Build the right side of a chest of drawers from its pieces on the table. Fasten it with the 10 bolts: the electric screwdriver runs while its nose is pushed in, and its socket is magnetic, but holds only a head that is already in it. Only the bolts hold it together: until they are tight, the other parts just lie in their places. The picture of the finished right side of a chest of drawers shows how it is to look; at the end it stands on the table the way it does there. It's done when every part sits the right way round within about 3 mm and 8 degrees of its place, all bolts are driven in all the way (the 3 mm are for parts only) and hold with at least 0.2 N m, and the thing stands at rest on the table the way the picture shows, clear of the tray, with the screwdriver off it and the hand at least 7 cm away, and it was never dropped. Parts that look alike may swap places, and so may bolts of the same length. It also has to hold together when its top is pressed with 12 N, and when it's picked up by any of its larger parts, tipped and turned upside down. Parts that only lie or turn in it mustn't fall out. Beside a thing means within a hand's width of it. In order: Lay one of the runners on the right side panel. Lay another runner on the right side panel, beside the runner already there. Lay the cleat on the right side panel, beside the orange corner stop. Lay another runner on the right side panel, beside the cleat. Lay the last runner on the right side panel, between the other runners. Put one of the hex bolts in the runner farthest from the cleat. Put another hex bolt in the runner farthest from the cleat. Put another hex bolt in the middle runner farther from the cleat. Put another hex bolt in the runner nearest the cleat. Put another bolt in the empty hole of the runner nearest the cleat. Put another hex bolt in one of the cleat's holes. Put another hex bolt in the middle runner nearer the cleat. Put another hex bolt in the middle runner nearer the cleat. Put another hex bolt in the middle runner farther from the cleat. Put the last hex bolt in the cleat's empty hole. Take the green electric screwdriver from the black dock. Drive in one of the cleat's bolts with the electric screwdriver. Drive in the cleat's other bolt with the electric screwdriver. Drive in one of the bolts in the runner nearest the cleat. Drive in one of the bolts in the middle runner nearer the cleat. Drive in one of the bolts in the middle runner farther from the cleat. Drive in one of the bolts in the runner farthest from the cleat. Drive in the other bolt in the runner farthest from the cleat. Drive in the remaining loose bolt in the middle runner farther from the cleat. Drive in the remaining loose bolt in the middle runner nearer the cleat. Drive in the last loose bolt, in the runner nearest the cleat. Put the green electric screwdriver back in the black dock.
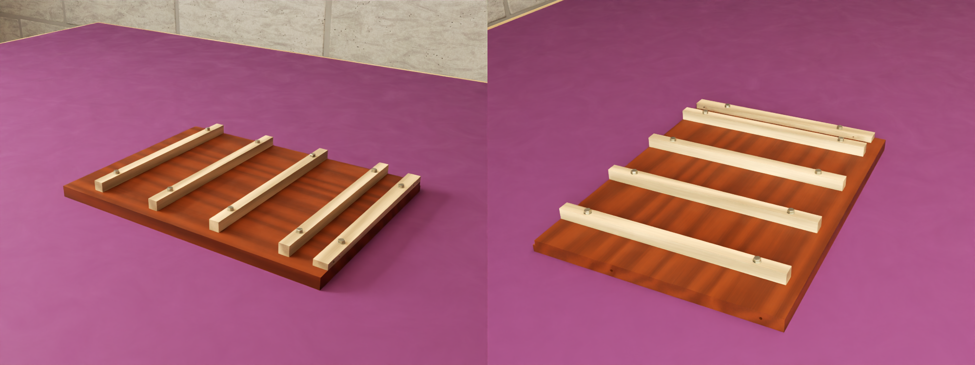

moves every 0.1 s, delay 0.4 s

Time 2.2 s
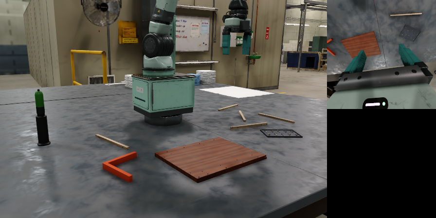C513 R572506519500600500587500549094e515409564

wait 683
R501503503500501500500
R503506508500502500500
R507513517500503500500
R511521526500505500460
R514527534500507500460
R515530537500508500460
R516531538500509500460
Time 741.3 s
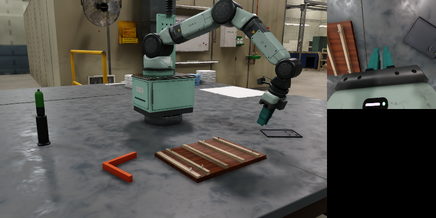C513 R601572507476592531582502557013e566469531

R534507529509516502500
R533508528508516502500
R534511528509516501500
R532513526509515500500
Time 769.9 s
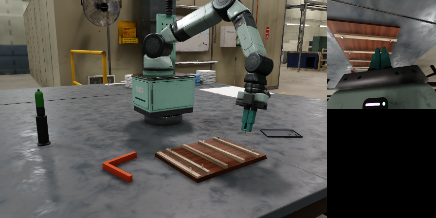C513 R569570469476594474575501434006e569462542

R472515471491509510500
R478515478494507508500
R484514485496504506500
R491513491497502504500
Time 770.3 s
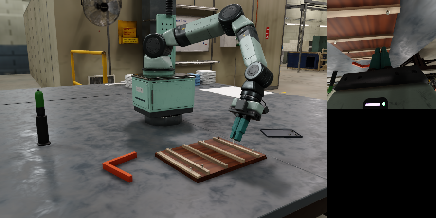C513 R555574455457584466563501423006e574479539

R496511495
R498506498
R500502499500501500500
hold
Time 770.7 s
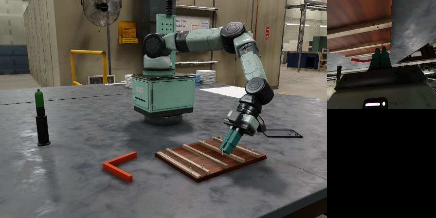C513 R547581446445575463556501417006e573493536

hold
hold
hold
hold
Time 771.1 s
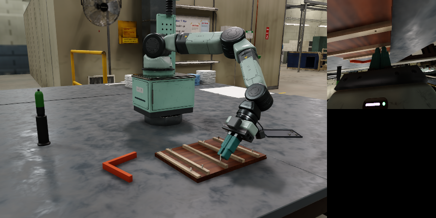C513 R546583445444574464555501416006e573495535

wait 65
R500501500
hold
R500502500
R500502500
R500502500
hold
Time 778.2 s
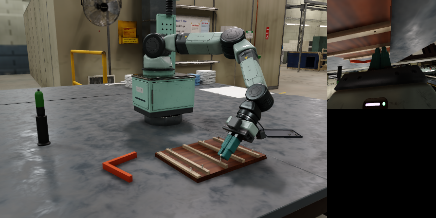C513 R546583445444574464555501416006e573495535

R500502500
hold
R500502500
R500502500
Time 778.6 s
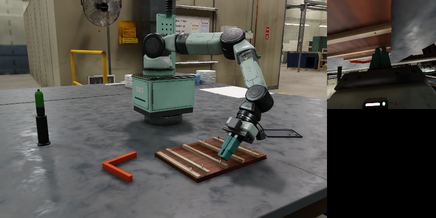C513 R546584445444574464555501416006e573496535

R500503500
R500503500
R500503500
R500503500
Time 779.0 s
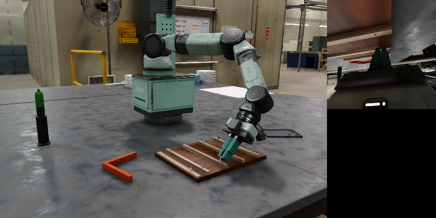C513 R546585445444574464555501416006e573496534

hold
hold
R500500500
hold
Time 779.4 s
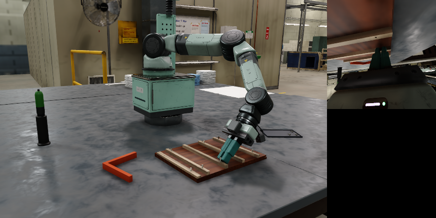C513 R546586445444574464555501416006e573497534

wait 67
R500500500500500500514
R500500500500500500508
hold
hold
hold
hold
hold
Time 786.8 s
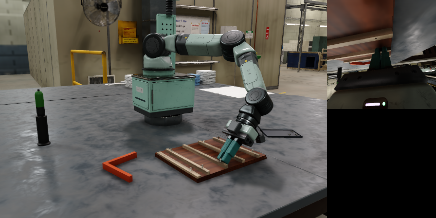C513 R546586445444574464555501416014e573497534

hold
hold
hold
hold
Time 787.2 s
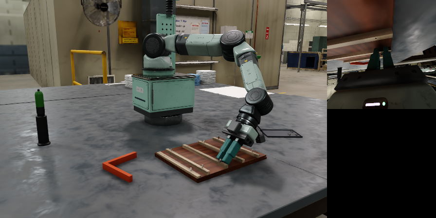C513 R546586445444574464555501416014e573497534

hold
hold
hold
hold
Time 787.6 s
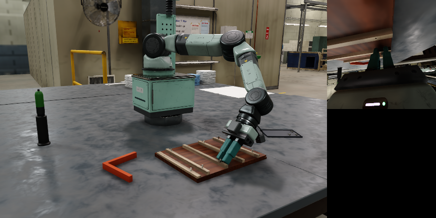C513 R546586445444574464555501416014e573498534

hold
hold
hold
hold
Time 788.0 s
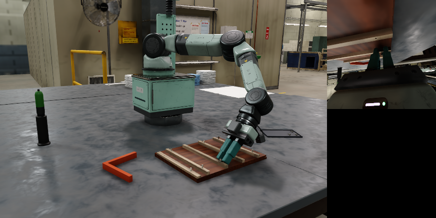C513 R546586445444574464555501416014e573497534

hold
hold
hold
hold
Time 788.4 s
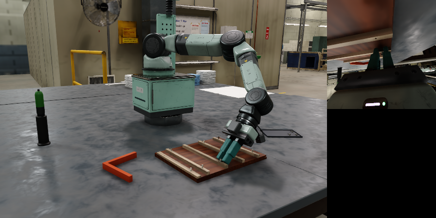C513 R546586445444574464555501416014e573497534

hold
hold
hold
hold
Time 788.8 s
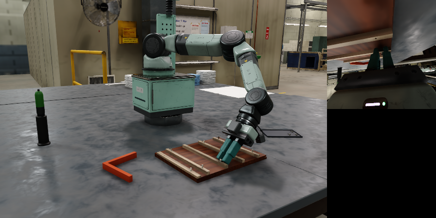C513 R546586445444574464555501416014e573497534

hold
hold
hold
hold
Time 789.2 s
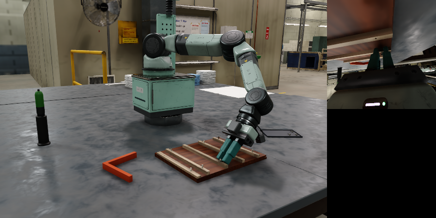C513 R546586445444574464555501416014e573498534

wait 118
R500499500
R501495500
R503489502501499499500
R512486510503497495500
R521487519506496492500
R528489526508494489500
R531491530510493487503
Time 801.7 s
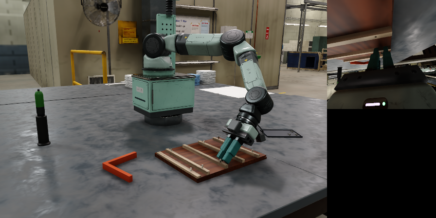C513 R547584445444575464555501417014e573495535

R533492531511493487500
R533492531511493488497
R534494531511493488500
R533496530511494488500
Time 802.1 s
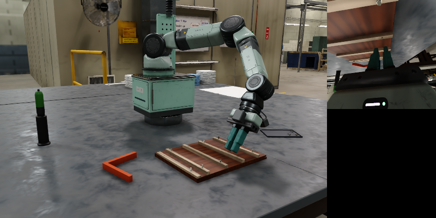C513 R558579456460586468562501422016e573478538

R534497531512493488506
R534498530512493488500
R533498529513493489500
R533498530513493489500
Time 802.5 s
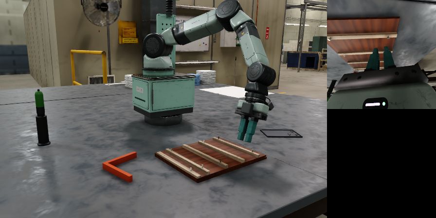C513 R572576469479596480570500429017e568464538

R533499530513493490500
R534499529514493490500
R534500529514493490500
R533501529514493491500
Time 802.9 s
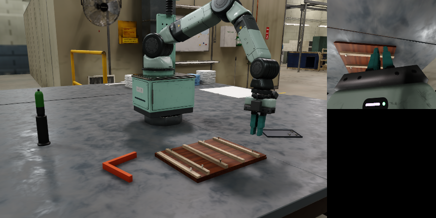C513 R587575482497600497578500437013e562458534

R533501529514493491500
R533500530514493491500
R532501530514493492500
R532503530515493492500
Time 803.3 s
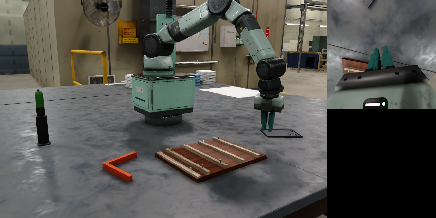C513 R602575495510598517584501446013e560459529

R532506530515493492500
R532507529515493493500
R534509529515493494500
R533511528515493494500
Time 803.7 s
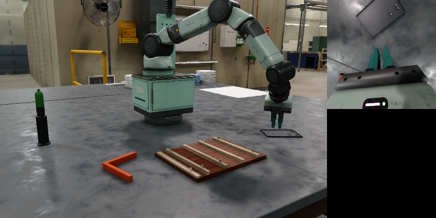C513 R616576508519590540590500456013e560468525

R529514525514494494500
R523517519511495496500
R513517511507497498500
R506514506504499498500
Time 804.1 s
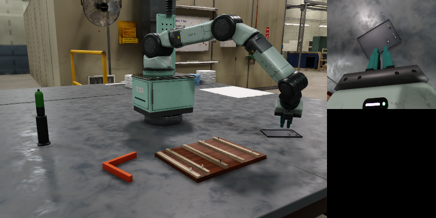C513 R631579521521577560594501466013e564486523

R502507502501500499500
hold
hold
hold
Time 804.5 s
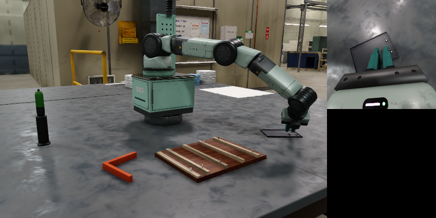C513 R637586526521568570596500471013e566506525

hold
hold
hold
hold
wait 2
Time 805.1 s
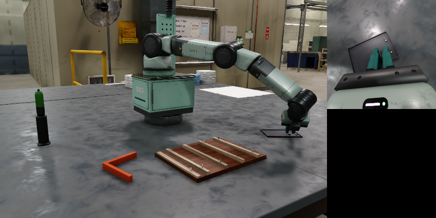C513 R637587527521568570596500471013e566506525

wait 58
R500501500
R500503500
R500504500
R500504500
R500504500
R500503500
R500502500500500500487
hold
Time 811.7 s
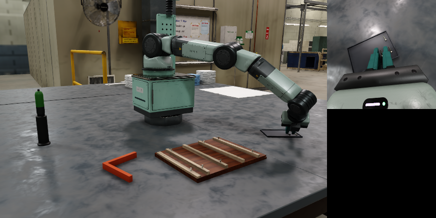C513 R637588526521568570596500471013e566508525

hold
hold
hold
hold
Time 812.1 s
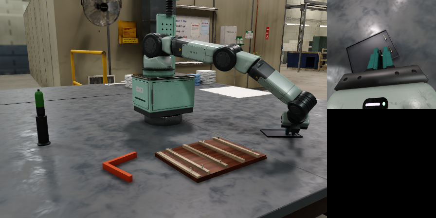C513 R637589526521568570596500471006e566509525

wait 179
R500499500
R499494500
R498486499499500500500
R491478494496502500500e494454489
R482472490492504501500
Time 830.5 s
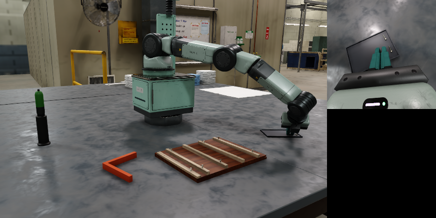C513 R637589527521568570596500471006e566509525

R470473487489505502500
R459477484486507503500
R453483482484508503500
R453487482483508504500
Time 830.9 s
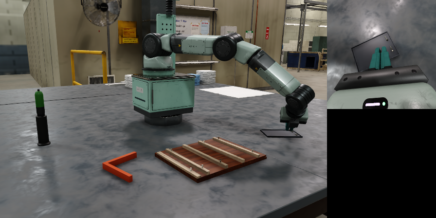C513 R633580524523572565595499468006e563490522

R455492483485508505500
R454494482485508505500
R454495481484509506500
R455495481484509506500
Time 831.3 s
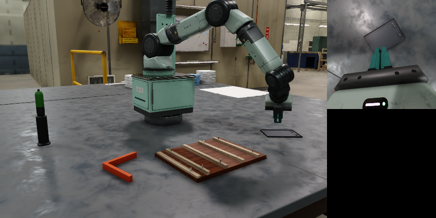C513 R615572517526586544590494458006e554461522

R457496481485509507500
R459498482486509507500
R459499482485510507500
R457499482485510507500
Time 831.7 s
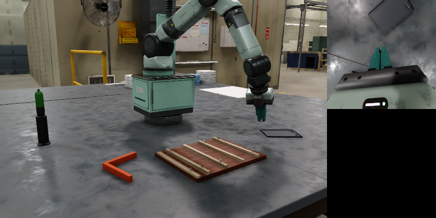C513 R595570509524595519585489448006e547445527

R457500482486510508500
R457501483486510508500
R458503483486510508500
R460504482487510509500
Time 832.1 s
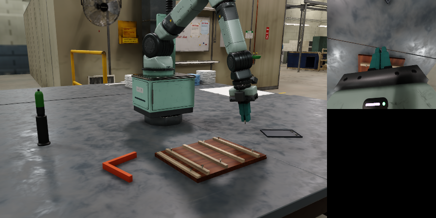C513 R577569501515599495578485439006e546438533

R460505482487510509500
R459505481487511509500
R460507481488511510500
R460509482488511510500
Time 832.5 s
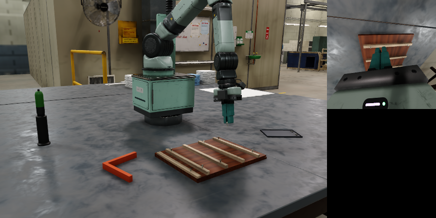C513 R558570493501597474570481431006e550438539

R460512482488511510500
R461514483489511510500
R469516486491509508500
R477516490493506506500
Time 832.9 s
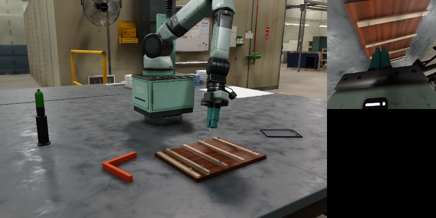C513 R541573485483589458561476425006e559446542

R486515494496504504500
R493514497498502502500
R497509499
hold
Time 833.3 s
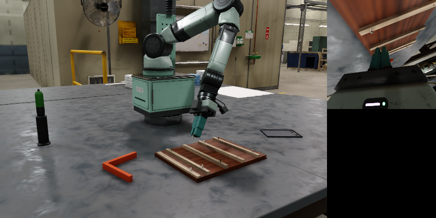C513 R527579479466579450554473420006e569461542

hold
hold
hold
hold
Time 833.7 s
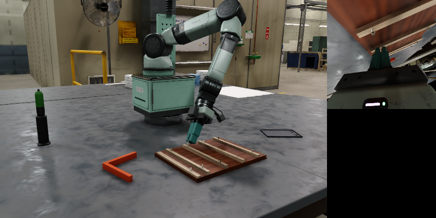C513 R525583478464578449553472420006e570466541

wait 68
R499501500
hold
R500502500
hold
R500501500
R500501500
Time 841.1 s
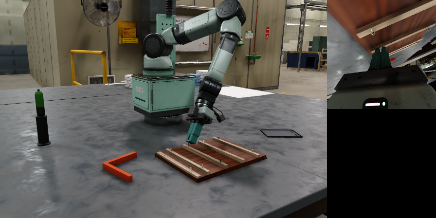C513 R524583478464578449553472420006e570466540

R500502500
R500502500
R500502500
R500502500
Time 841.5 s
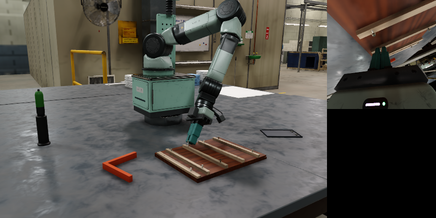C513 R525583478464578449553472420006e570467540

R500503500
R500503500
hold
hold
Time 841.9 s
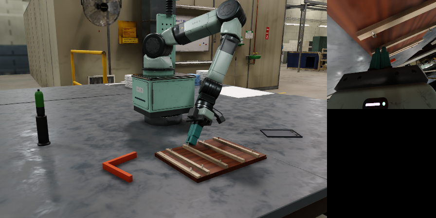C513 R525584478464578449553472420006e570467540

hold
hold
Re497498497
hold
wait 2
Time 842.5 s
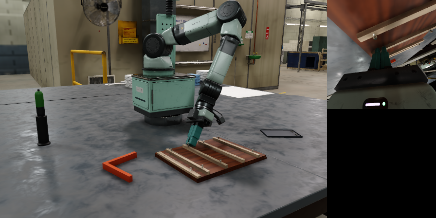C513 R525585478464578449553472420006e570468539

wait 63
R500500500500500500515
R500500500500500500508
hold
hold
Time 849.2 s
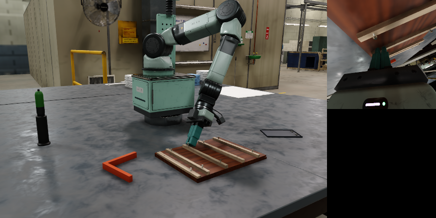C513 R525585478464578449553472420006e570468539

hold
hold
hold
hold
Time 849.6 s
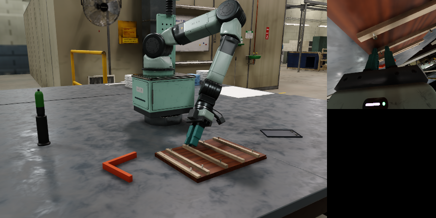C513 R525585478464578449553472420021e570468539

hold
hold
hold
hold
